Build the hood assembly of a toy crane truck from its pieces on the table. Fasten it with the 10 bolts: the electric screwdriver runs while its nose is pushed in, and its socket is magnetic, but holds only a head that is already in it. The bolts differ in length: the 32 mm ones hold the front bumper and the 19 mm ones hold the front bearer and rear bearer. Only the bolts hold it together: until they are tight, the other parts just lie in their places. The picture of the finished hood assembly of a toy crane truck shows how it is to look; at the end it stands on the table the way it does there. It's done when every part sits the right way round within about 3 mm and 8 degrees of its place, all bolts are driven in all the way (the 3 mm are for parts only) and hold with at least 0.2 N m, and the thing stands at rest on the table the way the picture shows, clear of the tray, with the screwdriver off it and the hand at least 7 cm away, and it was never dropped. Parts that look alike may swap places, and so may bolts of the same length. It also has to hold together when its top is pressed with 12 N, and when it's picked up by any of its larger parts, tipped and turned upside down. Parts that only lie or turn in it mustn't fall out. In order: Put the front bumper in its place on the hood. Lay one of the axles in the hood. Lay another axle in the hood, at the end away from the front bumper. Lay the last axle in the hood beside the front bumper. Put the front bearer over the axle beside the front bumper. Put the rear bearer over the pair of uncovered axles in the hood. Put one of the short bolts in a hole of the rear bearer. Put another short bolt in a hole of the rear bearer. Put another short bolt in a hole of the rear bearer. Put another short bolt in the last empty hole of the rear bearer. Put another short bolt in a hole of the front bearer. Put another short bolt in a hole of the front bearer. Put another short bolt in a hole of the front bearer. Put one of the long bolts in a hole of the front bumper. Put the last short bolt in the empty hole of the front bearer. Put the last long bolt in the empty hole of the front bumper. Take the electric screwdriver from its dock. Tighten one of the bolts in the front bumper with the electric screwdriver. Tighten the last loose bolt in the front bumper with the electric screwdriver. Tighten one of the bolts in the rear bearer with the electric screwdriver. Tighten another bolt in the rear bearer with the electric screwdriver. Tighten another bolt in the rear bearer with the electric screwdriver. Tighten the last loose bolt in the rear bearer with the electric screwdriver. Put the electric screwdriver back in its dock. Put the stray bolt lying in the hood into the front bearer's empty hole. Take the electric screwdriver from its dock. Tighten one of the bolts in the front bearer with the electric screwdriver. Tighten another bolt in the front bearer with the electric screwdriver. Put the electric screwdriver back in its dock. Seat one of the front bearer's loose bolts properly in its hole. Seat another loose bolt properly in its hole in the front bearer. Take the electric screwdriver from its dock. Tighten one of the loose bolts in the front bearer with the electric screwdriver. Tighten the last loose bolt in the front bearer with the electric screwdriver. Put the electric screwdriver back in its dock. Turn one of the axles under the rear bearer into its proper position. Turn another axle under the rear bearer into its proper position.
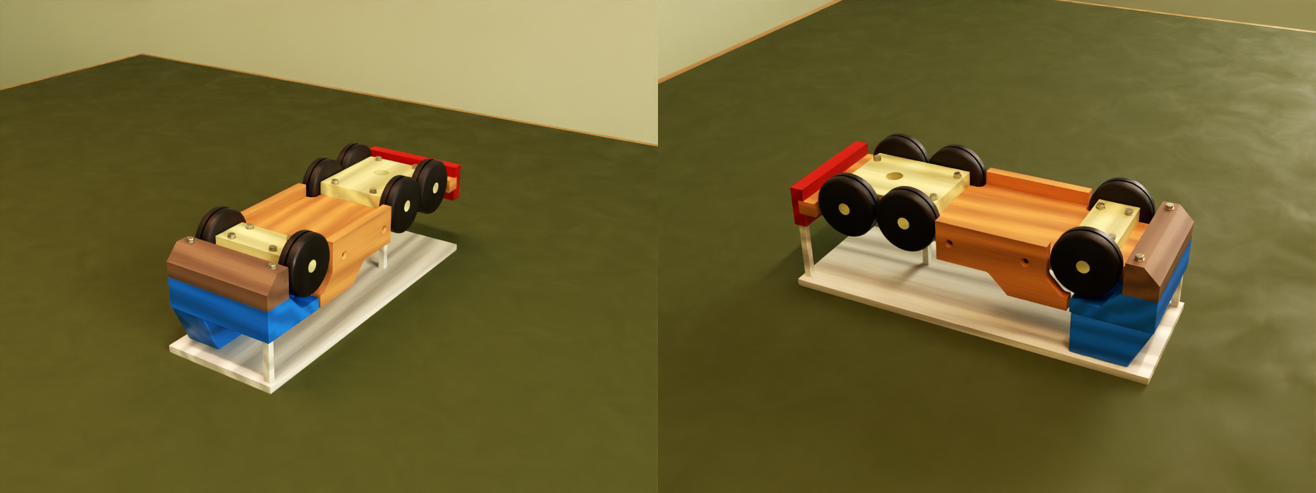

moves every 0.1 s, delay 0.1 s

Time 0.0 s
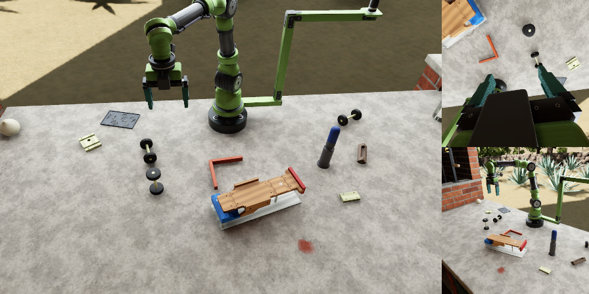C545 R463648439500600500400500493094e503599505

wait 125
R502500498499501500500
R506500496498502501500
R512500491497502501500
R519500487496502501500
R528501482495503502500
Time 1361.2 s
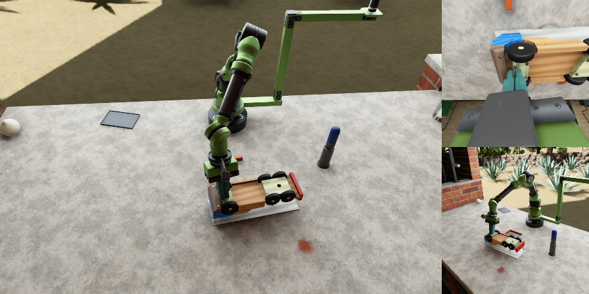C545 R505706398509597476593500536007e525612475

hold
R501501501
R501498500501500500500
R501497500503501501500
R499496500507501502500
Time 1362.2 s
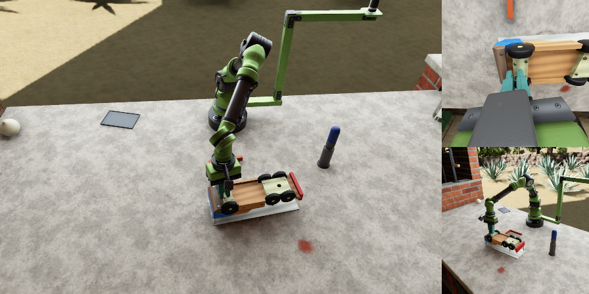C545 R505705398502600495594500534011e529617469

hold
hold
hold
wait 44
R500501500
R500502499
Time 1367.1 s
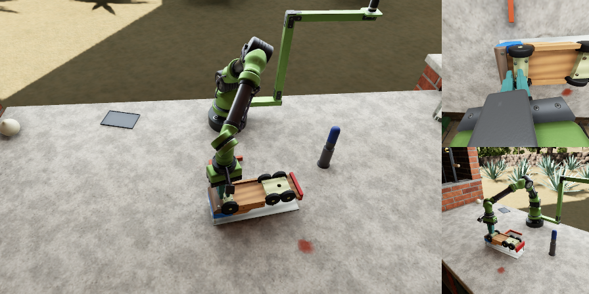C545 R504704398500600500594500534011e529619467

R501503499
R501503499
R500503500
R500503500
R500503500
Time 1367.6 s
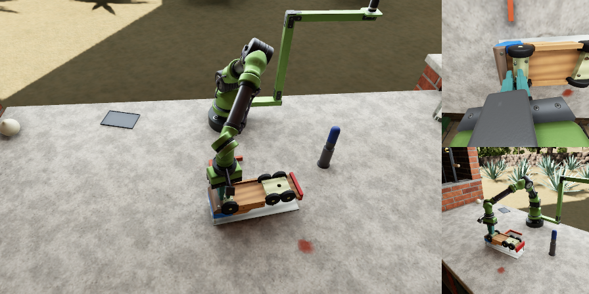C545 R505706398500600500594500534011e529620466

R500503500
R500502500
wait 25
R500501500500500500489
hold
R500500500
hold
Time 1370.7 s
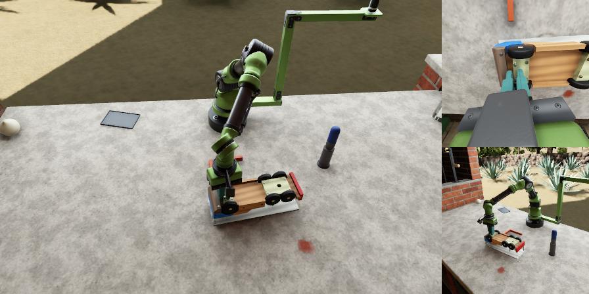C545 R505707398500600500594500534011e530620466

hold
hold
hold
hold
hold
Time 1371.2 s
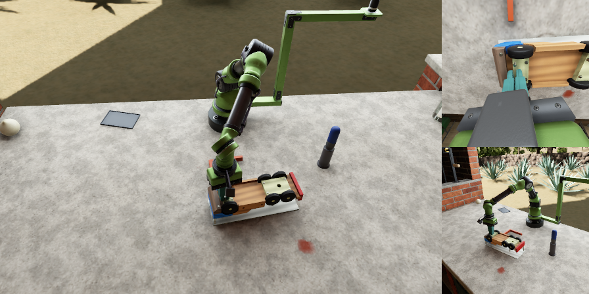C545 R505707398500600500594500534006e530620466

hold
hold
hold
hold
R500500500496500499500
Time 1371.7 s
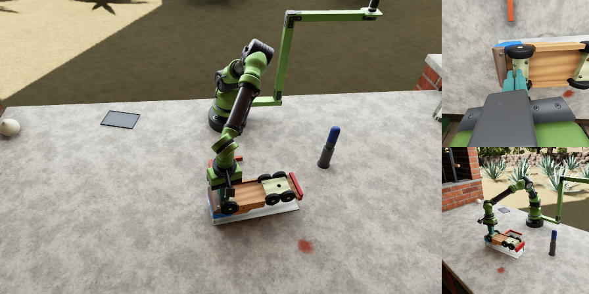C545 R505707398500600500594500534006e530620466

R500500500492500497500
R500500500490500496500
R500501501489500496500
R500501501489500496500
R500501501489501496500
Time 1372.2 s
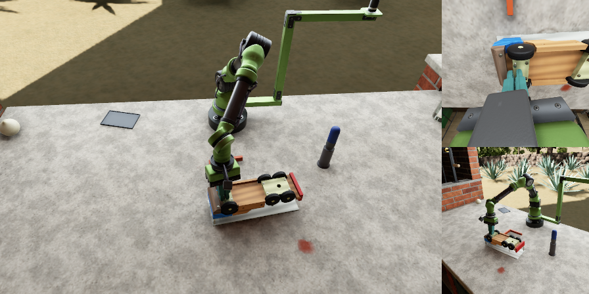C545 R505707398505599484594501534007e527614472

R500501502493499496500
hold
R501502501500500499500
hold
hold
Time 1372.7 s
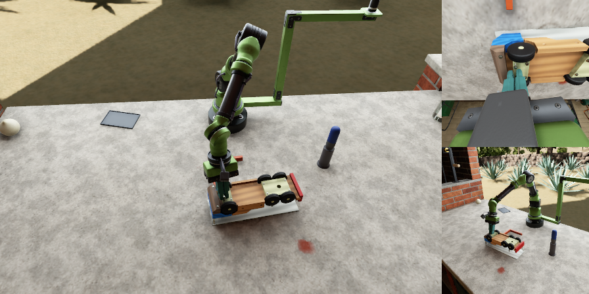C545 R504706398509597476594500534007e525612474

hold
hold
hold
hold
hold
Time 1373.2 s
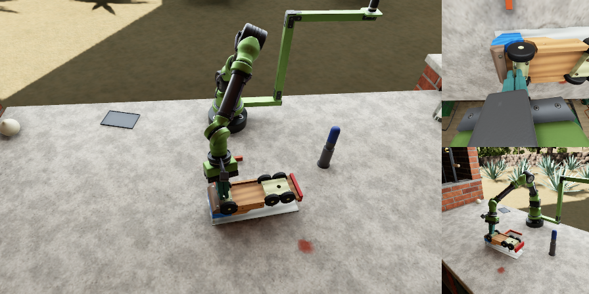C545 R504706398509597476594500534007e525612474

hold
hold
hold
hold
hold
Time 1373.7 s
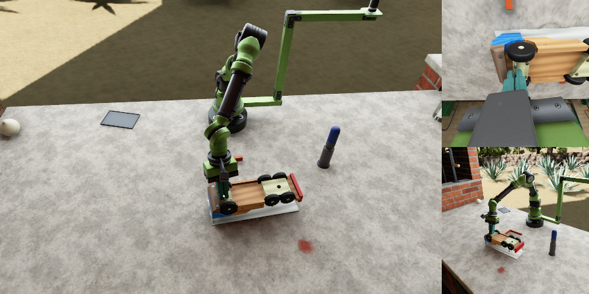C545 R504706398509597476594500534007e525612474

hold
hold
hold
hold
hold
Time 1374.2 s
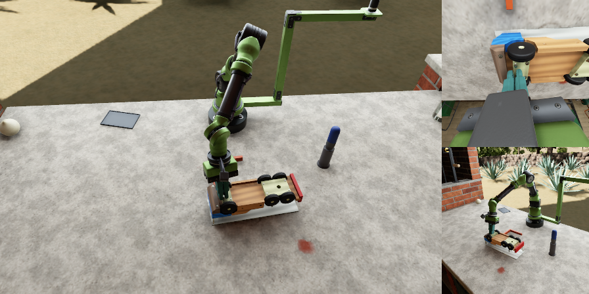C545 R504706398508597476594500533007e525612474

hold
hold
hold
hold
hold
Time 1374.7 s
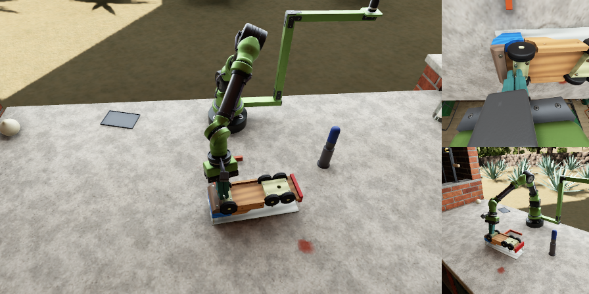C545 R504706398508597476594500533007e525612475

hold
hold
hold
hold
hold
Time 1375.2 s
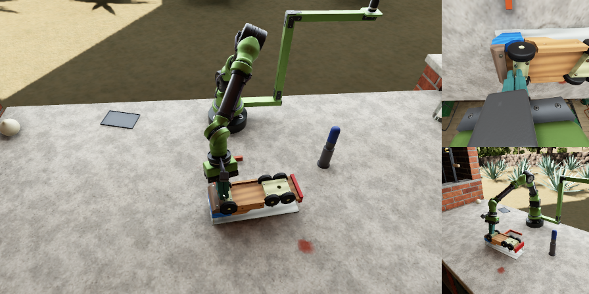C545 R504706398509597476594500534007e525612474

hold
hold
hold
hold
hold
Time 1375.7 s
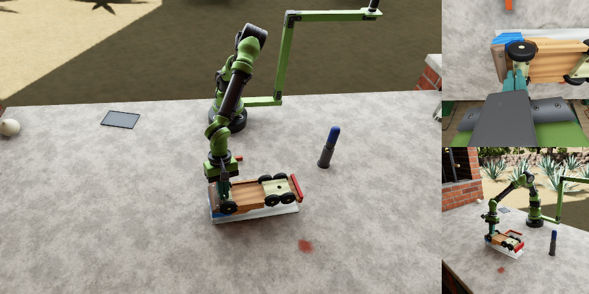C545 R504706398509597476594500534006e525612474

hold
hold
hold
hold
hold
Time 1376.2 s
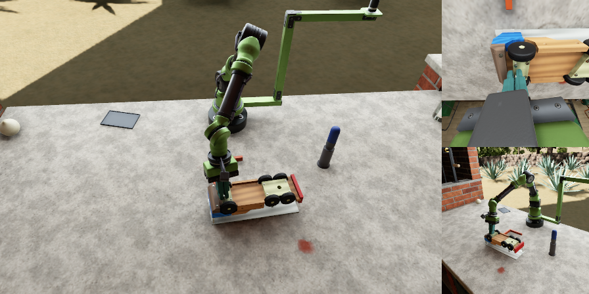C545 R504706398508597476594500533006e525612474

hold
R501502501500500500515
R501502501500500500504
hold
hold
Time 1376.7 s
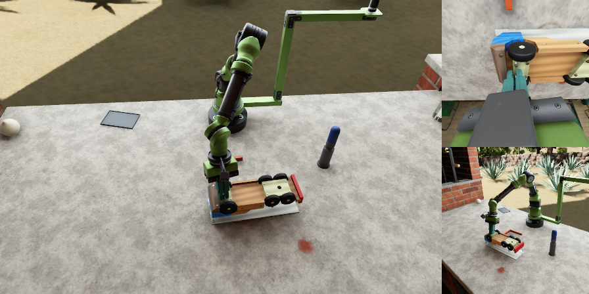C545 R505706398508597476594500533013e525612475

hold
hold
hold
R501501500
R501499500
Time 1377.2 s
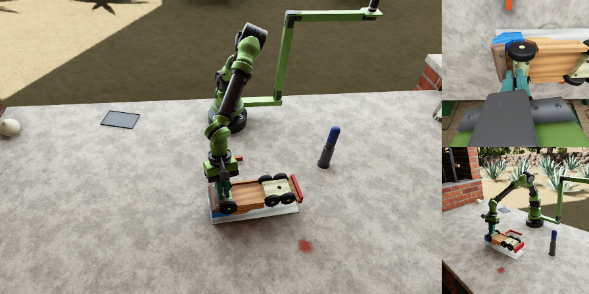C545 R504706398508597476594501533011e525612475

R501497500504500501500
R499496500509501503500
R498497500512502504500
R498498500513503504500
R499498500511503504500
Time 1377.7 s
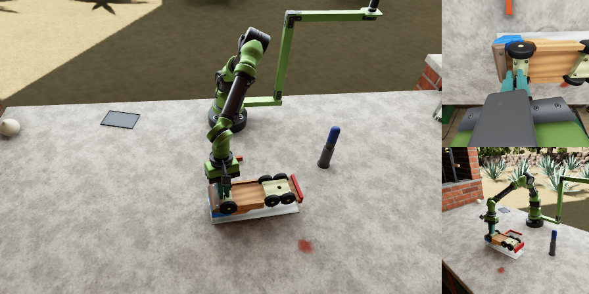C545 R504705398504599489595500532011e528617470

R499498500509502503500
R499498500505501502500
hold
R499500500500500500500
hold
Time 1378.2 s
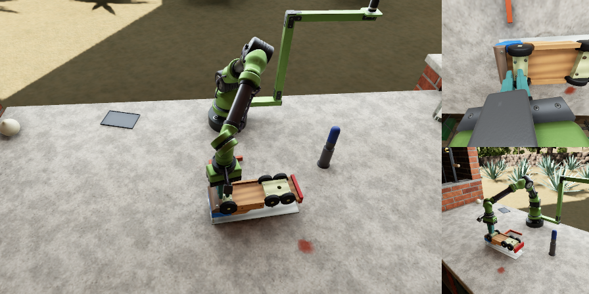C545 R504704398500600500596500529011e530619467

hold
hold
hold
hold
hold
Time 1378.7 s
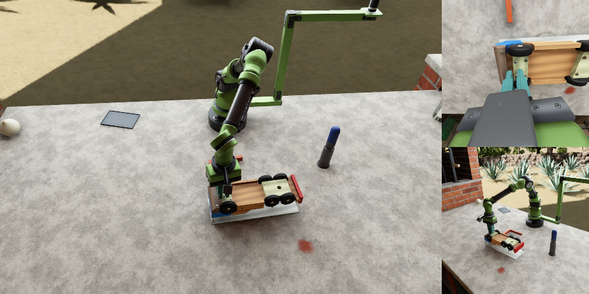C545 R504704398500600500596500530011e529619467

hold
hold
hold
hold
hold
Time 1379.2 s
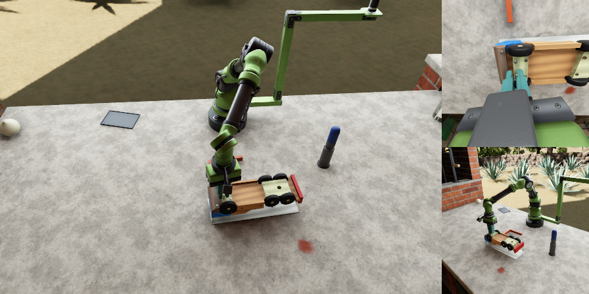C545 R504704398500600500596500529011e529619467

hold
hold
hold
hold
hold
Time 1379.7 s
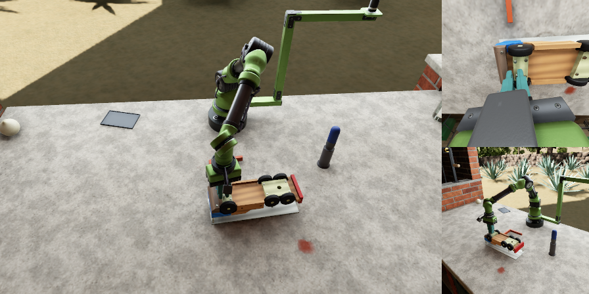C545 R504704398500600500596500529010e529619467

hold
hold
hold
hold
hold
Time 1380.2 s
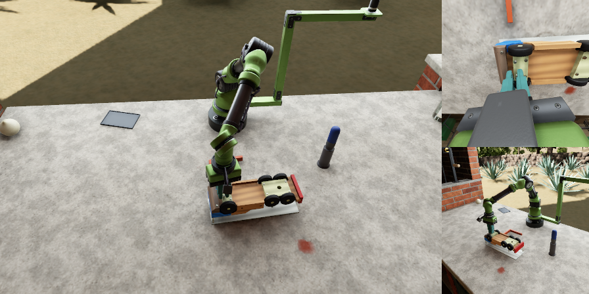C545 R504704398500600500596500529010e529619467

hold
hold
hold
hold
hold
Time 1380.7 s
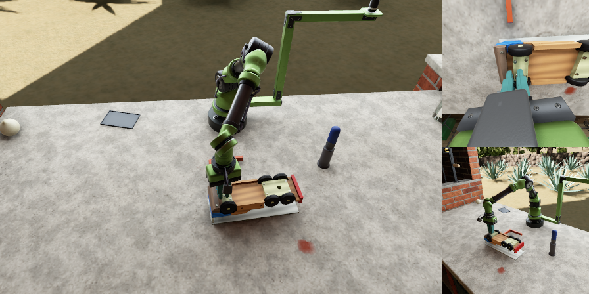C545 R504704398500600500596500529010e529619467

hold
hold
hold
hold
hold
